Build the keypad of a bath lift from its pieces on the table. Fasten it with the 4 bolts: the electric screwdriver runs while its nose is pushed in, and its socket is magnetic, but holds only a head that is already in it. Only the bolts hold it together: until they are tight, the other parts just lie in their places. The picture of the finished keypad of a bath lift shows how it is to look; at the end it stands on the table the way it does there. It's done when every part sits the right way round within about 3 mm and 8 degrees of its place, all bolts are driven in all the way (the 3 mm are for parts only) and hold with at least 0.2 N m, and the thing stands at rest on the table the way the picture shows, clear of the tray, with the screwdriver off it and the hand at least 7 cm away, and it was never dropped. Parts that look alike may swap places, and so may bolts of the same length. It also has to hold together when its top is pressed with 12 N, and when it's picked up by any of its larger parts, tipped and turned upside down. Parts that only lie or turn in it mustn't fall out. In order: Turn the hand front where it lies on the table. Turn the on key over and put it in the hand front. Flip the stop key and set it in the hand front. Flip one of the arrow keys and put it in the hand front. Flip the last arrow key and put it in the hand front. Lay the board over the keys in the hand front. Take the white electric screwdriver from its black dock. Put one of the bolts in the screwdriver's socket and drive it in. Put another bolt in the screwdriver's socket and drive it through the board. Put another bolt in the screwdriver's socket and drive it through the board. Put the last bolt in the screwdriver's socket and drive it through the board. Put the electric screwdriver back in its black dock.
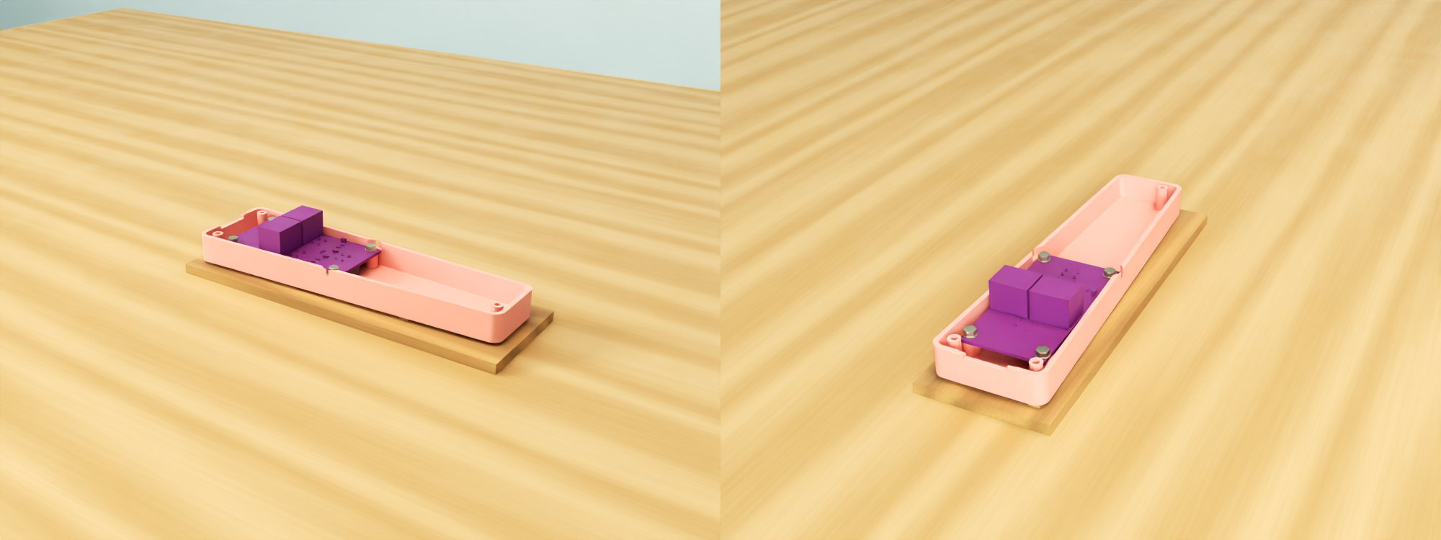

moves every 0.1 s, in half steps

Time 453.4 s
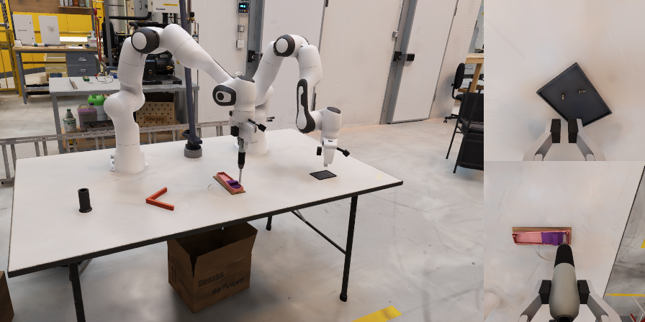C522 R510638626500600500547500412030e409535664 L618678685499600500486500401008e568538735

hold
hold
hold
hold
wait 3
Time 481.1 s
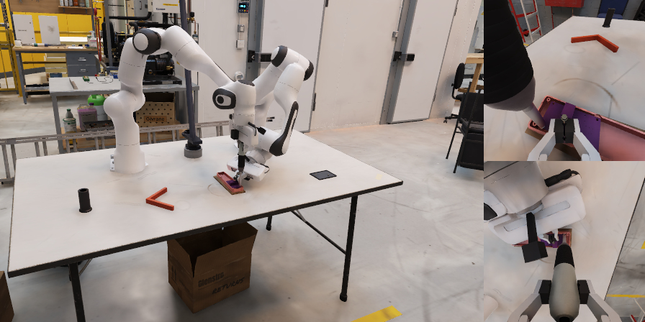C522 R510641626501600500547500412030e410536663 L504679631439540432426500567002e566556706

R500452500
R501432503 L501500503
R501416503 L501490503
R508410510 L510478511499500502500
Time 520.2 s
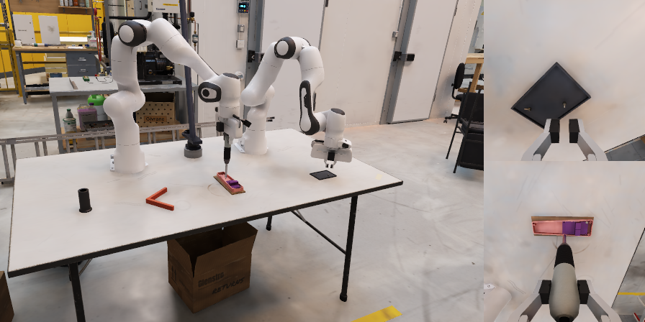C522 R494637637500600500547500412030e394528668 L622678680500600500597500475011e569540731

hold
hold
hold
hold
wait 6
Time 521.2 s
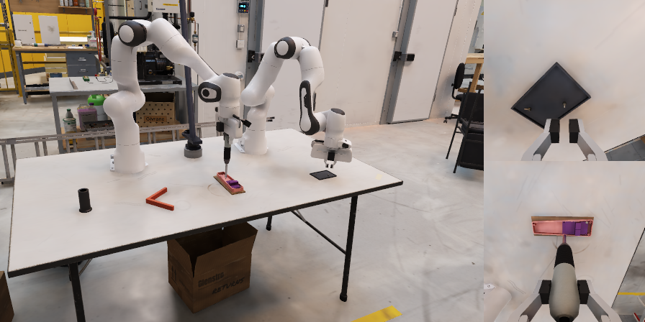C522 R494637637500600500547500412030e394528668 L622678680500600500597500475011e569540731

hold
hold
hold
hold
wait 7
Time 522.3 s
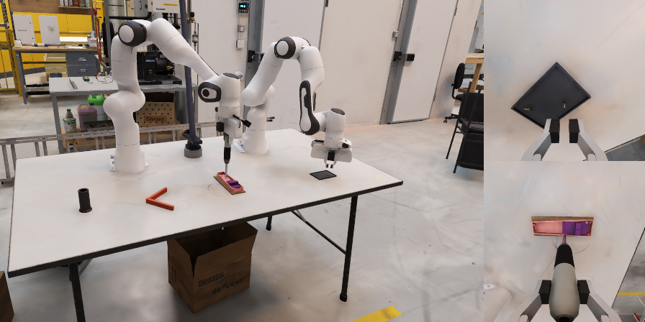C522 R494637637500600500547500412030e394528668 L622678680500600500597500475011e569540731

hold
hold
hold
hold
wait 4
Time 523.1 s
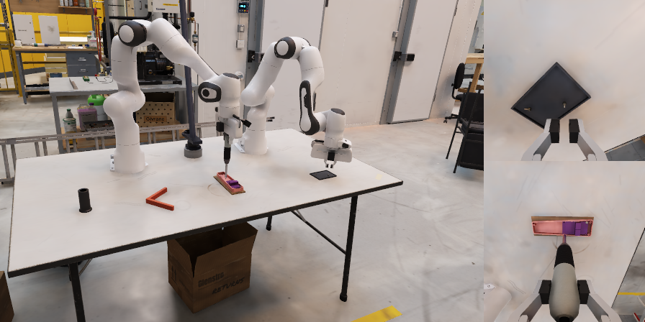C522 R494637637500600500547500412030e394528668 L622678680500600500597500475011e569540731

hold
hold
hold
hold
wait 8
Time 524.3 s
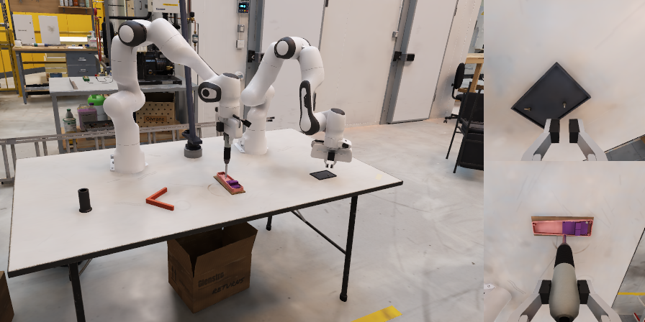C522 R494637637500600500547500412030e394528668 L622678680500600500597500475011e569540731

hold
hold
hold
hold
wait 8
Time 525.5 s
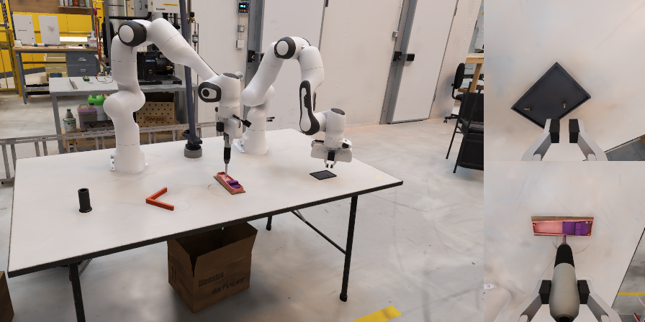C522 R494637637500600500547500412030e394528668 L622678680500600500597500475011e569540731

hold
hold
hold
hold
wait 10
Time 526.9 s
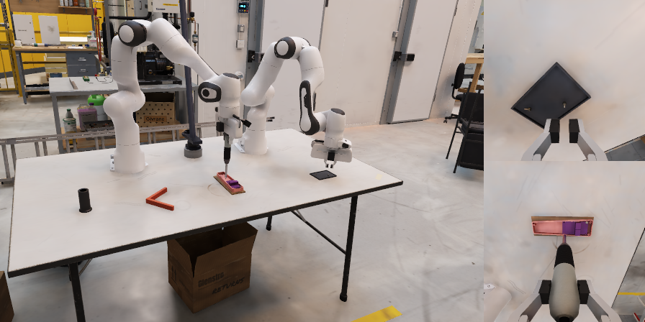C522 R494637637500600500547500412030e394528668 L622678680500600500597500475011e569540731

hold
hold
hold
hold
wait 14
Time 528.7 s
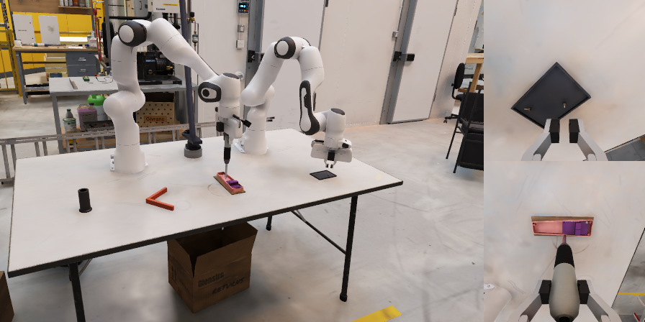C522 R494637637500600500547500412030e394528668 L622678680500600500597500475011e569540731

hold
hold
hold
hold
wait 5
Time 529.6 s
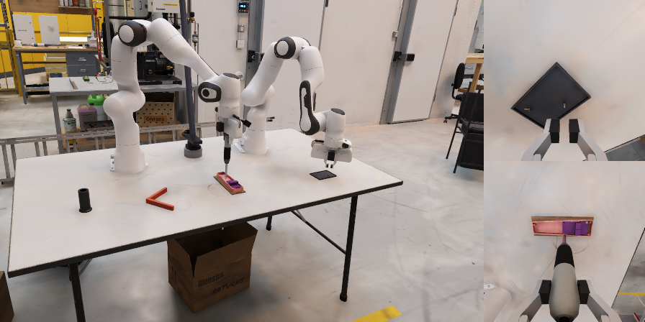C522 R494637637500600500547500412030e394528668 L622678680500600500597500475011e569540731

hold
hold
hold
hold
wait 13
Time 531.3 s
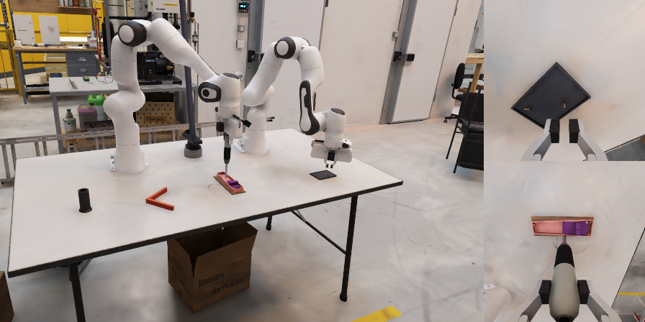C522 R494637637500600500547500412030e394528668 L622678680500600500597500475011e569540731

hold
hold
hold
hold
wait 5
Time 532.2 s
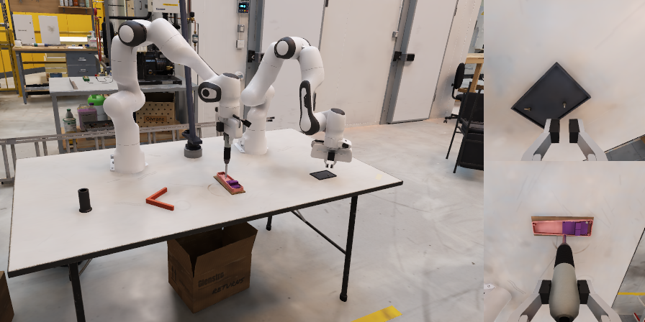C522 R494637637500600500547500412030e394528668 L622678680500600500597500475011e569540731

hold
L500512500
L502526501
L502538501
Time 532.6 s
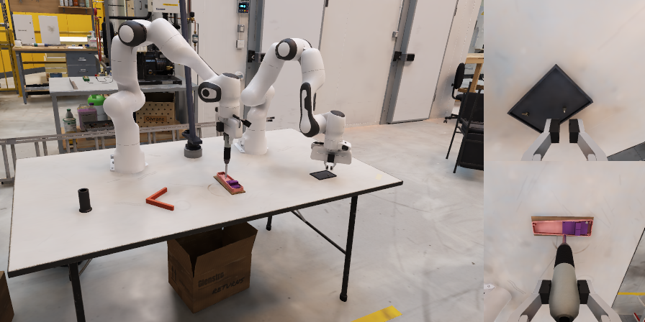C522 R494637637500600500547500412030e394528668 L622682680500600500597500475011e571542730

L503538499
L500530500
L500520500
L500512500
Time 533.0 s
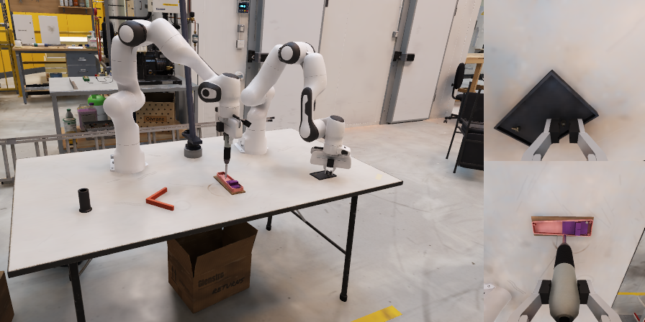C522 R494637637500600500547500412030e394528668 L622688680500600500597500475011e574546727

L497510501
L500506500
L500504500500502500500
hold
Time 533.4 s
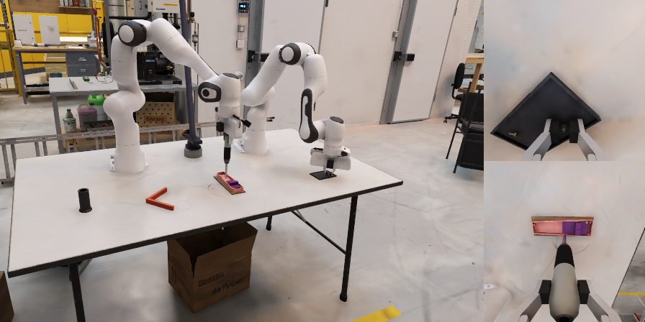C522 R494637637500600500547500412030e394528668 L622689680500600500597500474011e575547727

hold
hold
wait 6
L500500500500500500489
hold
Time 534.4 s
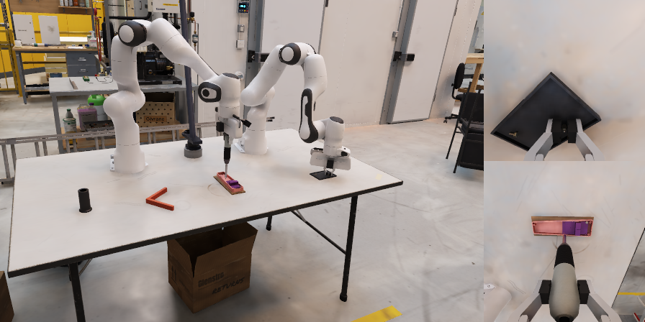C522 R494637637500600500547500412030e394528668 L622689680500600500597500474007e575547727

hold
hold
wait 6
L499500502
L496500507
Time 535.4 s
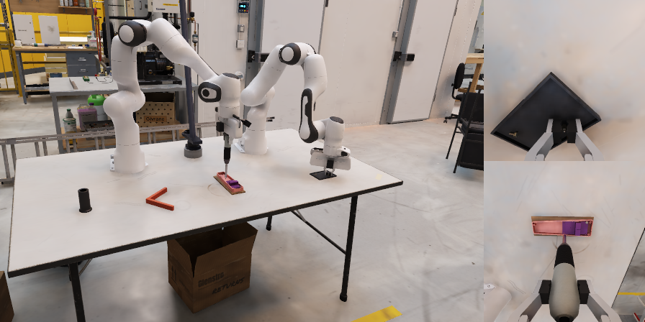C522 R494637637500600500547500412030e394528668 L622689680500600500597500474006e575547727

L493498512
L491498516
L492500514
L495500509
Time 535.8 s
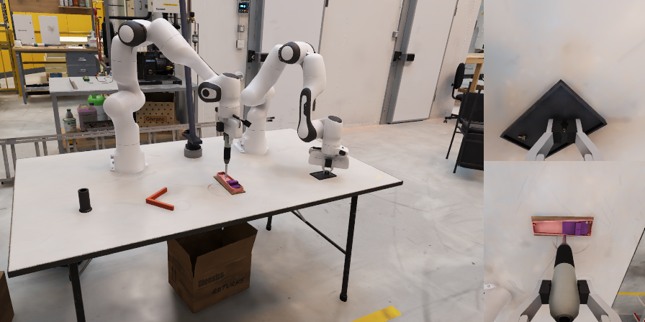C522 R494637637500600500547500412030e394528668 L620689683500600500597500474006e574545728

L500500504500500500514
L502500501500500500505
L500500500
hold
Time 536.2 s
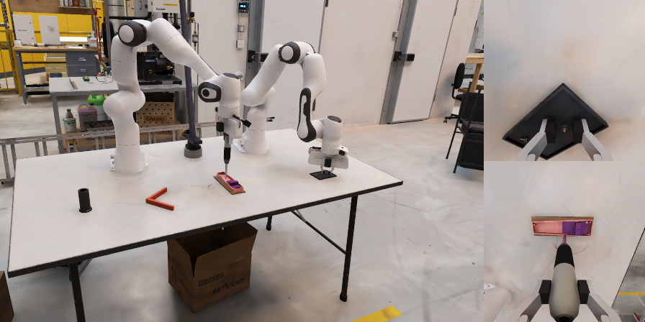C522 R494637637500600500547500412030e394528668 L620689683500600500597500474019e574545728

hold
hold
hold
hold
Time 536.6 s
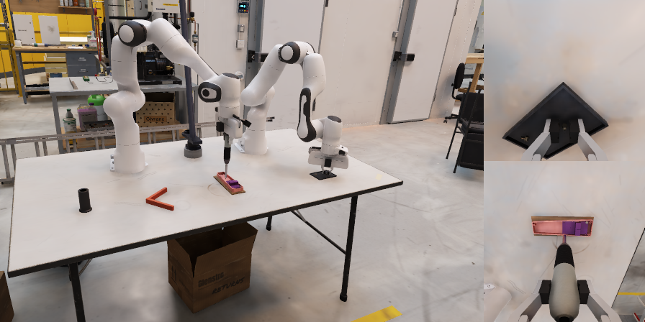C522 R494637637500600500547500412030e394528668 L620689683500600500597500474011e574545728

L500498500500500500503
L501488498
L500476496500500500497
L497468489
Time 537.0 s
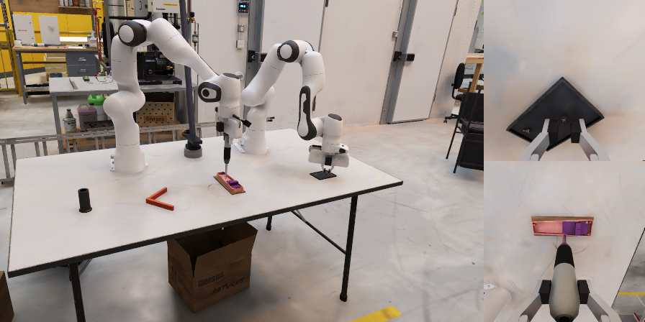C522 R494637637500600500547500412030e394528668 L620686683500600500597500474014e573544729

L494470483
L492474482
L495482485
L498490492
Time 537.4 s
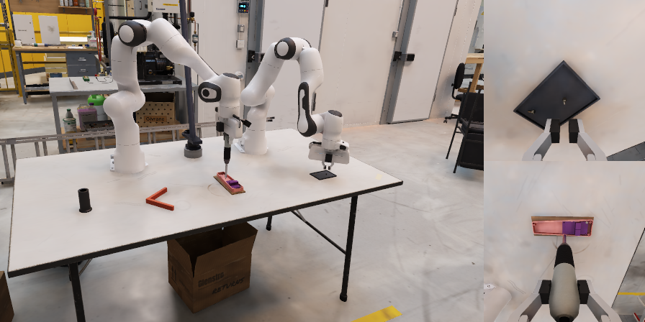C522 R494637637500600500547500412030e394528668 L619681679500600500597500474010e569541730

hold
hold
hold
hold
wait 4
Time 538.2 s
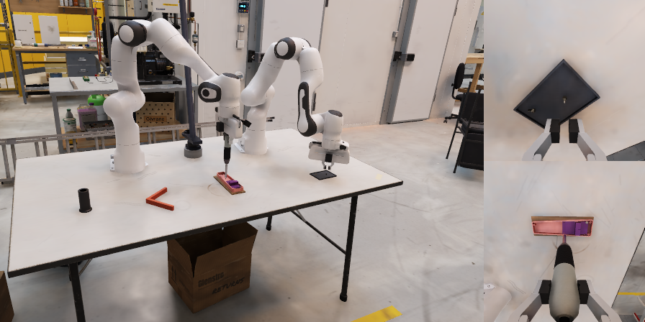C522 R494637637500600500547500412030e394528668 L619680679500600500597500474010e569541730

hold
hold
hold
hold
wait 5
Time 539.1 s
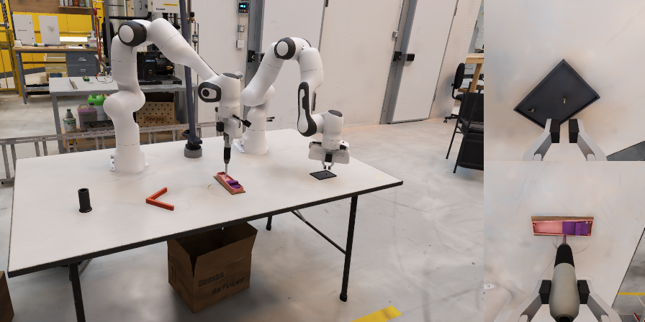C522 R494637637500600500547500412030e394528668 L619680679500600500597500474010e569541730

hold
hold
hold
hold
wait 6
